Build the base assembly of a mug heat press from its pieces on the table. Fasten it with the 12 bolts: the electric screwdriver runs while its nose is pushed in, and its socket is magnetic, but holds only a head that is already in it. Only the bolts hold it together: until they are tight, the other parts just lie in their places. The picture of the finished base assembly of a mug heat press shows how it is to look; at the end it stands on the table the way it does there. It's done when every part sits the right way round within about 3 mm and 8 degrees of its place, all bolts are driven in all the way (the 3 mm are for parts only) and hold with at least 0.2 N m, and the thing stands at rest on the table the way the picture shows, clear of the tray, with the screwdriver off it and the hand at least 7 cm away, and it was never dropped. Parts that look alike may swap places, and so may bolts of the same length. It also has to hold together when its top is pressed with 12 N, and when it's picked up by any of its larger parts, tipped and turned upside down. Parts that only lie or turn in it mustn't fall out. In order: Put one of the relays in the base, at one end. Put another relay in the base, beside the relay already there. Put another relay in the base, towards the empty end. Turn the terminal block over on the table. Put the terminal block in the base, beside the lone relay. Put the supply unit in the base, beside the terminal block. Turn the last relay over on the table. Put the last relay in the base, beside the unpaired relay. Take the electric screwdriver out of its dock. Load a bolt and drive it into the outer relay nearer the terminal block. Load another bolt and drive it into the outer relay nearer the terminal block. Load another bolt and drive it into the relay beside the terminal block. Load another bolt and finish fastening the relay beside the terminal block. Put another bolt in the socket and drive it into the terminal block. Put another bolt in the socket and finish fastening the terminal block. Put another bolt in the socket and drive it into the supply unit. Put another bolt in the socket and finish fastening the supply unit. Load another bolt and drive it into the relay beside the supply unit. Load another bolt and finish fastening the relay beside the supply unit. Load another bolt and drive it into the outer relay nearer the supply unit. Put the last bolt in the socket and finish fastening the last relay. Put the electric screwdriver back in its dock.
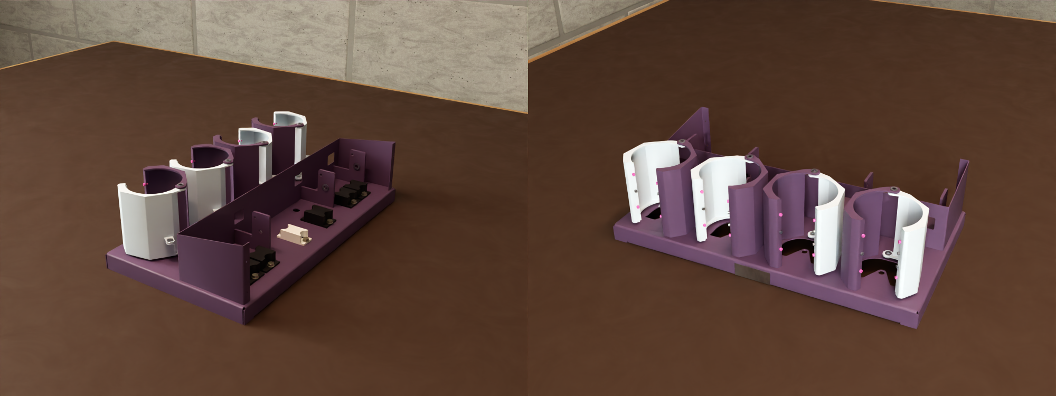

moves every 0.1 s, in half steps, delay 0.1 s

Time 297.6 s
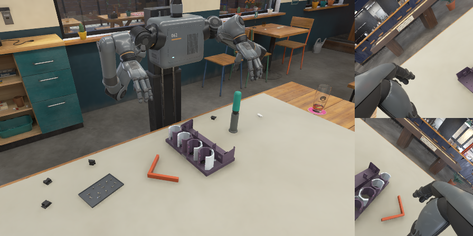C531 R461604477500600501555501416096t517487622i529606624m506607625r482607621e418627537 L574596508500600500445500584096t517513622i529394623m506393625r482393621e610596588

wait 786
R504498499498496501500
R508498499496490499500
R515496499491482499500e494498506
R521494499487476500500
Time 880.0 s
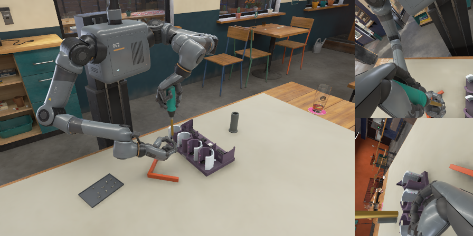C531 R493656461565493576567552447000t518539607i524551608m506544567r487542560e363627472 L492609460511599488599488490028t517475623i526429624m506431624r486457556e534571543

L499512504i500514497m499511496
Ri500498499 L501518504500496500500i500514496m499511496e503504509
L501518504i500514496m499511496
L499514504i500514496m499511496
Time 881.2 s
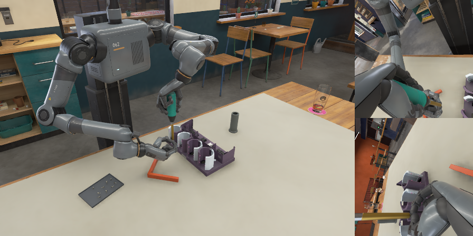C531 R493656461565493576567552448000t517539607i524550609m506544567r487542560e363626472 L492616461511599489599488495028t517475623i526430625m506431624r486457556e535574546

L497498497500498500500i500514497m499511496
L501498497500506500500i500514497m499511496
L502498499498512501500i500514496m499511496
L501496504498514501500i500514496m499511496
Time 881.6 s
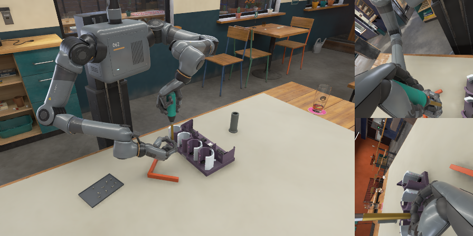C531 R493655461565493576567552448000t517539607i524550609m506544567r487542560e363626472 L492616461511599489599488496028t517475623i526429625m506431624r486457556e535574545

L498496505500512500500i500514496m499511496
L496498499500510500500i500514496m499511496
Li500514497m499511496
L502498499500498500500i500513497m499511496
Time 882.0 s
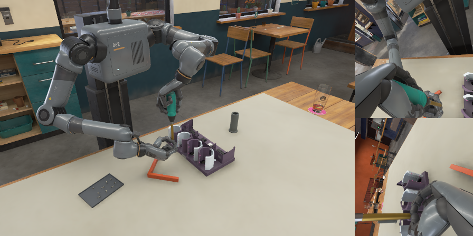C531 R493655461565493576567552447000t517539607i524550609m506544567r487542560e363626472 L492616461510599488599489487028t517475623i526430624m506431624r486457556e534574544

L503500501500494500500i500513497m499511496
Rt502503499 L501500502500490500500i500514496m499511496
L498500501500492500500i500514496m499511496
L498498501i500514496m499511496
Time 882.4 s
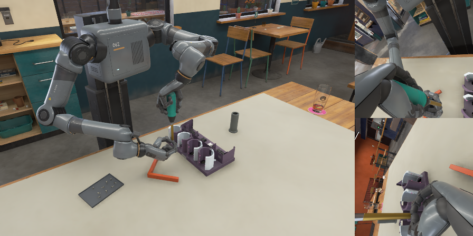C531 R493656461565493576567552447000t517539607i524550609m506544567r487542560e363626472 L492616461510599488599489491028t517475623i526429625m506431624r486457556e535575545

L498494501i500514497m499511496
L500490500i500514497m499511496
L500488500i500514497m499511496
L498486501i500514496m499511496
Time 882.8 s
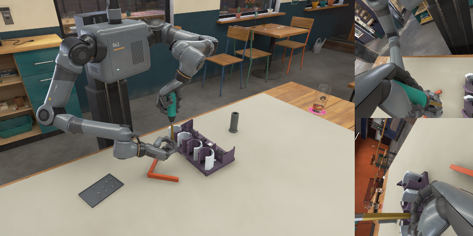C531 R493655461565493576567552448000t518539607i524551609m506544567r487542560e363626472 L492616461511599489599488492028t517475623i526429625m506431624r486457556e535574545

L498486501i500514496m499511496
Rt500502499 Li500514496m499511496
R498500501i500498499 Li500514497m499511496
Li500514497m499511496
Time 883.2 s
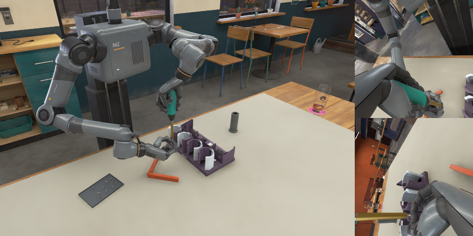C531 R493655461565493576567552448000t518539607i524550609m506544567r487542560e363626472 L492614461510599489599489492028t517475623i526429625m506431624r486457556e535574545

Li500514497m499511496
Li500514496m499511496
Li500514496m499511496
Li500514496m499511496
Li500514496m499511496
Li500514496m499511496
Li500514497m499511496
Li500514497m499511496
Li500514497m499511496
Li500514496m499511496
Li500514496m499511496
Li500514496m499511496
Li500514496m499511496
Li500514497m499511496
Li500514497m499511496
Li500514497m499511496
Li500514496m499511496
Li500514496m499511496
Li500514496m499511496
Li500514496m499511496
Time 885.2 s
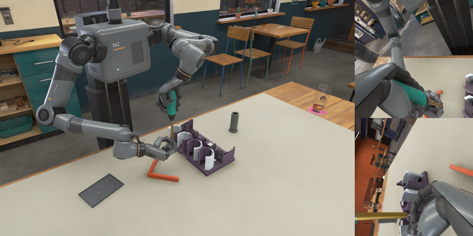C531 R493655461565493576567552447000t518539607i524550609m506544567r487542560e363626472 L492614461510599489599489492028t517475623i526430625m506431624r486457556e535574545

Li500514497m499511496
Li500514497m499511496
Li500514497m499511496
Li500514496m499511496
Li500514496m499511496
Li500514496m499511496
Li500514496m499511496
Li500514496m499511496
Li500514497m499511496
Li500514497m499511496
Li500514497m499511496
Li500514496m499511496
Li500514496m499511496
Li500514496m499511496
Li500514496m499511496
Li500514497m499511496
Li500514497m499511496
Li500514497m499511496
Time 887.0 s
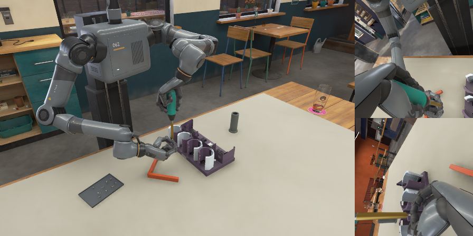C531 R493655461565493576567552447000t518539607i524550609m506544567r487542560e363626472 L492614461510599489599489492028t517475623i526430625m506431624r486457556e535574545

Li500514496m499511496
Li500514496m499511496
Li500514496m499511496
Li500514496m499511496
Li500514496m499511496
Li500514497m499511496
Li500514497m499511496
Li500514497m499511496
Li500514496m499511496
Li500514496m499511496
Rt499500499i500500499m500500502r500500501 L501496502i500514496m499511496
Rt499497500i500505500m500500505r500499504 L499492503i500514496m499511496
Rt499494501i501509501m500500506r500499506 L498488501i500514497m499511496
R497500497i501509501m500500506 L500486500i500514497m499511496
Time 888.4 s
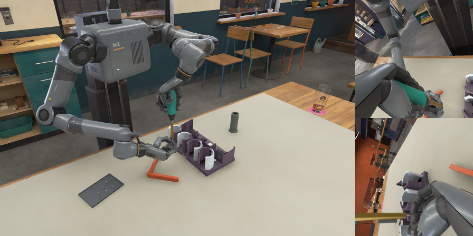C531 R493655461565493576567552447000t517538607i524552608m506544570r487541562e363626472 L492613461510599489599489492028t517475623i526430624m506431624r486457556e535574545

R487500486r500500503 L500482500i500514497m499511496e502486499
R476500474t500499500i500501500 L503480501i500514496m499511496
R462496463495500504500t500498500i500502500 L516474503i500514496m499511496
R448494455490502508500 L531470504500502500500i500514496m499511496
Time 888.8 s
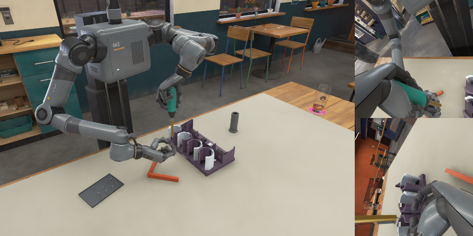C531 R489656457565494576567552447001t517534608i525559609m506544575r487541566e362626472 L492610461510599489599489492028t517475623i526430625m506431624r486457556e535571544

R435492448483502512500 L551470508500504500500i500514496m499511496
R425494448475504519500 L569474510500504500500i500514497m499511496
R417498451467504526500 L586486510500504500500i500514497m499511496
R413502456462506530500 L595502511500504500500t503473491i500514497m499511496
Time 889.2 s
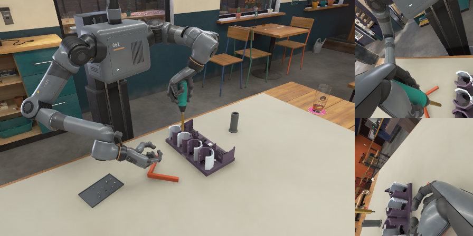C531 R474655446566513574559551437004t517532608i525561609m506544575r487541566e351617469 L505604462510599488599489489028t517475623i526429625m506431624r486457556e537569547

R411504457461506533500 L597520511502504499500i500514496m499511496
R411508457461506533500 L595532511502506499500i500514496m499511496e503502508
R413514456459506535500 L589546511499506498500i500514496m499511496
R413518456459506535500 L582556510499504498500i500514496m499511496
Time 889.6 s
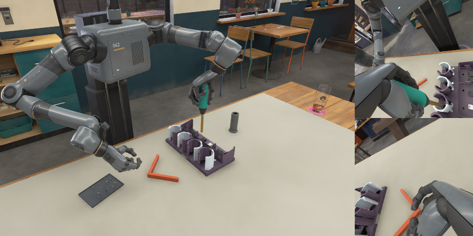C531 R454658436561550561544543421004t517532608i525561609m506544575r487541566e338602469 L526610464509599488598489485028t517475623i526430625m506431624r486457556e538569549

R413522458461506535500 L568568508500504500500i500514496m499511496
R416526459461506535500 L553576507499506498500i500514497m499511496
R419534461459506535500 L536570506i500514497m499511496
R420540464461506535500 L523558505501504497500i500514497m499511496e493514492
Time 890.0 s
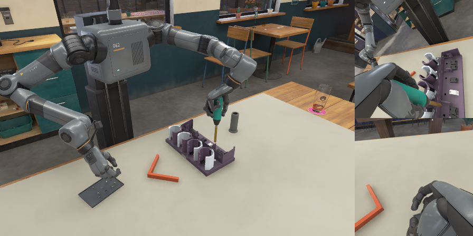C531 R435664425546580539531527409004t517532608i525561609m506544575r487541566e331596475 L540625466509599487598489482028t517475623i526430625m506431624r486457556e537574548

R433544472464506531500 L511538502i500514496m499511496
R448542478469506528500 L504520499i500514496m499511496
R465536485478506521500 L500508500i500514496m499511496
R480526490486504513500 Li500514496m499511496
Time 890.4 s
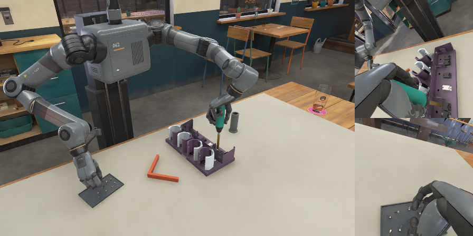C531 R421673419528595516523510403004t517532608i525561609m506544575r487541566e330601485 L543633466509599488597488480028t517475623i526430625m506431624r486457556e535577547

R490516497 Li500514497m499511496
R496506499499500503500 Li500514497m499511496
Li500514497m499511496
Li500514496m499511496
Li500514496m499511496
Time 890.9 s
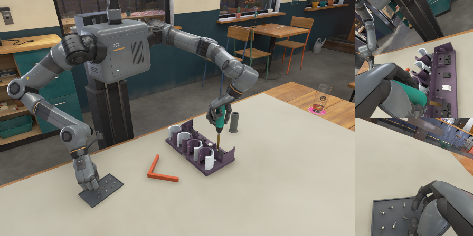C531 R419676418523596512521507403004t517532608i525561609m506544575r487541566e332604488 L543634466510599488597488480028t517475623i526430624m506431624r486457556e535577547

Li500514496m499511496
Li500514496m499511496
Li500514496m499511496
Li500514497m499511496
Li500514497m499511496
Li500514497m499511496
Li500514496m499511496
Li500514496m499511496
Li500514496m499511496
Li500514496m499511496
Li500514496m499511496
Li500514497m499511496
Li500514497m499511496
Li500514497m499511496
Li500514496m499511496
Li500514496m499511496
Li500514496m499511496
Li500514496m499511496
Li500514496m499511495
Li500514497m499511496
Li500514497m499511496
Li500514496m499511496
Li500514496m499511496
Li500514496m499511496
Li500514496m499511496
Li500514496m499511496
Li500514497m499511496
Li500514497m499511496
Li500514497m499511496
Li500514496m499511496
Li500514496m499511496
Li500514496m499511496
Li500514496m499511496
Li500514496m499511496
Li500514497m499511496
Li500514497m499511496
Li500514497m499511496
Li500514496m499511496
Li500514496m499511496
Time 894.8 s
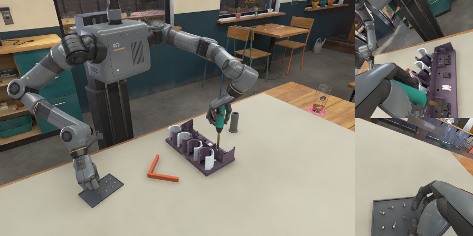C531 R419676418523596512521507403004t517532608i525561609m506544575r487541566e332604488 L543634466510599488597488480028t517475623i526429625m506431624r486457556e535577547

Li500514496m499511496
Li500514496m499511496
Li500514496m499511496
Li500514496m499511496
Li500514497m499511496
Li500514497m499511496
Li500514497m499511496
Li500514496m499511496
Li500514496m499511496
Li500514496m499511496
Li500514496m499511496
Li500514496m499511496
Li500514497m499511496
Li500514497m499511496
Li500514497m499511496
Li500514496m499511496
Li500514496m499511496
Li500514496m499511496
Li500514496m499511496
Li500514496m499511496
Li500514497m499511496
Li500514497m499511496
Li500514497m499511496
Li500514496m499511496
Li500514496m499511496
Li500514496m499511496
Li500514496m499511496
Li500514496m499511496
Li500514496m499511496
Li500514497m499511496
Li500514497m499511496
Li500514497m499511496
Li500514496m499511496
Li500514496m499511496
Li500514496m499511496
Li500514496m499511496
Li500514496m499511496
Li500514497m499511496
Li500514497m499511496
Li500514497m499511496
Li500514496m499511496
Li500514496m499511496
Li500514496m499511496
Li500514496m499511496
Li500514496m499511496
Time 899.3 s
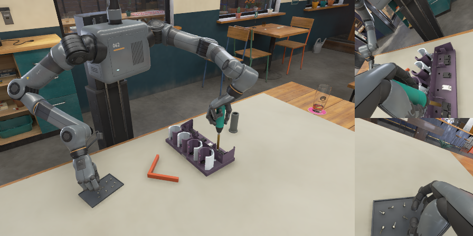C531 R419676418523596512521507403004t517532608i525561609m506544575r487541566e332604488 L543634466510599488597488480028t517475623i526430624m506431624r486457556e535577547

Li500514496m499511496
Li500514497m499511496
Li500514497m499511496
Li500514497m499511496
Li500514496m499511496
Li500514496m499511496
Li500514496m499511496
Li500514496m499511496
Li500514496m499511496
Li500514497m499511496
Li500514497m499511496
Li500514497m499511496
Li500514496m499511496
Li500514496m499511496
Li500514496m499511496
Li500514496m499511496
Li500514496m499511496
Li500514496m499511496
Li500514497m499511496
Li500514497m499511496
Li500514497m499511496
Li500514496m499511496
Li500514496m499511496
Li500514496m499511496
Li500514496m499511496
Li500514496m499511496
Li500514497m499511496
Li500514497m499511496
Li500514497m499511496
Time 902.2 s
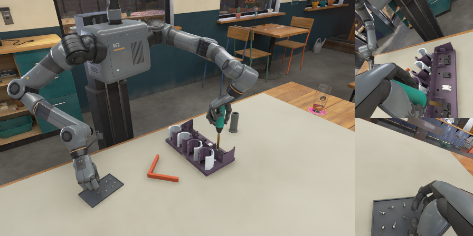C531 R419676418523596512521507403004t517532608i525561609m506544575r487541566e332604488 L543634466510599488597488480028t517475623i526430624m506431624r486457556e535577547

Li500514496m499511496
Li500514496m499511496
Li500514496m499511496
Li500514496m499511496
Li500514496m499511496
Li500514496m499511496
Li500514497m499511496
Li500514497m499511496
Li500514497m499511496
Li500514496m499511496
Li500514496m499511496
Li500514496m499511496
R501500502 L498498501i500514496m499511496
R505504502 L498500501i500514496m499511496
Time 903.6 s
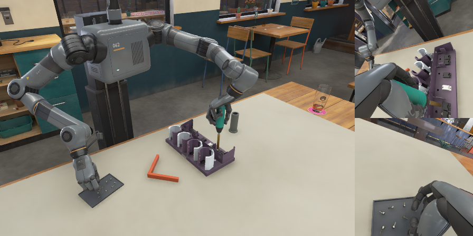C531 R419676418523596512521507403004t517532608i525561609m506544575r487541566e332604488 L543634466510599488597488480028t517475623i526430624m506431624r486457556e535577547

R508510504 L499504503i500514497m499511496
R508518506 L499508503i500514497m499511496
R510522505 L499512503i500514497m499511496
R507520502 L498510501i500514496m499511496
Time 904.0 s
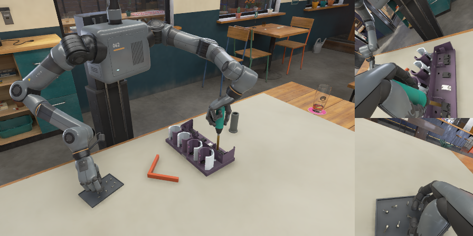C531 R421679419523596512521507403004t517532608i525561609m506544575r487541566e333606488 L543635467510599488597488480028t517475623i526430625m506431624r486457556e535578547

R500514500 L500508500i500514496m499511496
R498508501 L500504500i500514496m499511496
R498504501 Li500514496m499511496
Rt500499500 L500500500i500514496m499511496
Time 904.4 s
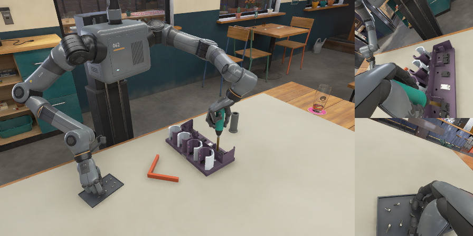C531 R422681419523596512521507403004t517532607i525561609m506544575r487541566e335608489 L543637467510599488597488480028t517475623i526430624m506431624r486457556e535579547

Rt500504500i499497500 Li500514496m499511496
Rt500505500i499495500 L499498503i500514497m499511496
L499500504i500514497m499511496
Ri499495500 L496500501i500514497m499511496
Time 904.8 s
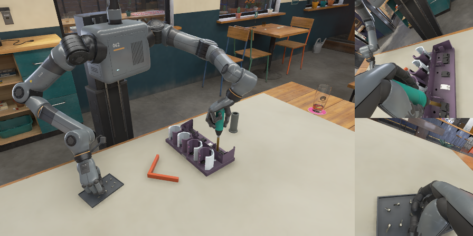C531 R422681418524596512521507403000t517536607i525558609m506544575r487541566e335608489 L543638467510599488597488480028t517475623i526430624m506431624r486457556e535579547

Rt500502500i500495500 L495500498i500514496m499511496
Ri500495500 L501500496i500514496m499511496
Rt500503500i500496500 L506500498i500514496m499511496
Rt500503501 L503500503i500514496m499511496
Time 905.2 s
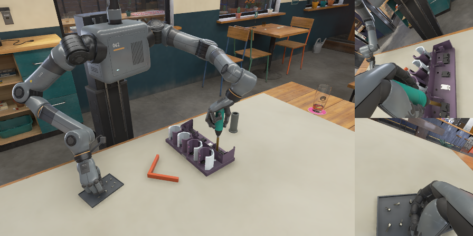C531 R421682419524596512521507403000t517538607i524552609m506544575r487541566e335609489 L542638467510599488597488480028t517475623i526429624m506431624r486457556e535579547

Rt500503501 L499500504i500514496m499511496
Rt500499500i500499499m500500499 L496498501i500514497m499511496
Rt501500499i500497498m500500497r500500498 L496498495500500500500i500513497m499511496
Rt501501499i500496498r500500497 L501498496t504473491i500513497m499511496
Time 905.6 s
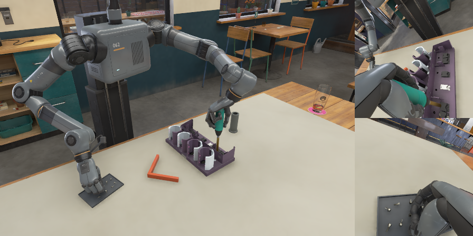C531 R421681419523597512521507403000t517539607i524551609m506544575r487541566e335608489 L542638467509599488597488480028t517475623i526430624m506431624r486457556e535580548

Rm500500497 L504496499i500514496m499511496
R498500501m500500497r500500497 L501496504i500514496m499511496
R498498501m500500497r500500497 L498498505i500514496m499511496
R500494500m500500497 L497500503i500514497m499511496
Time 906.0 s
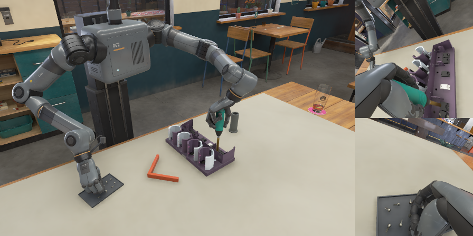C531 R421681418523596512521507403000t517538607i524550609m506544571r487541563e335608489 L543638467509599488597488480028t517475623i526430624m506431624r486457556e535580547

R500490500r500501498 L498502501t503473491i500514497m499511496
R501488502m500500498 L500500500i500514497m499511496
R501486502 L500498500i500514496m499511496
R500486500 Li500514496m499511496
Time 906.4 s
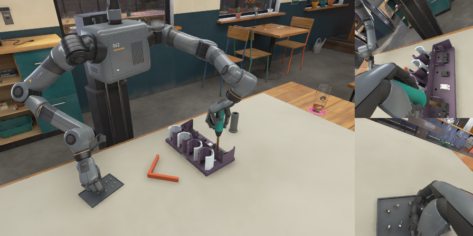C531 R422680419523596512521507403000t517538607i524550609m506544568r487542560e334608488 L543639467509599488597488480028t517475623i526429625m506431624r486457556e535580547

R500488500 Li500514496m499511496
Li500514496m499511496
Li500514496m499511496
R498498501 Li500514497m499511496
Li500514497m499511496
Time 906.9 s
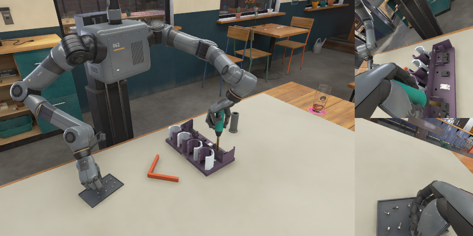C531 R422678418523596512521507403000t517538607i524550609m506544567r487542560e334607488 L543639467509599488597488480028t517475623i526430624m506431624r486457556e535580547

Li500514497m499511496
Li500514496m499511496
Li500514496m499511496
Li500514496m499511496
Li500514496m499511496
Li500514496m499511496
Lt502473491i500514497m499511496
Li500514497m499511496
Li500514497m499511496
Li500514496m499511496
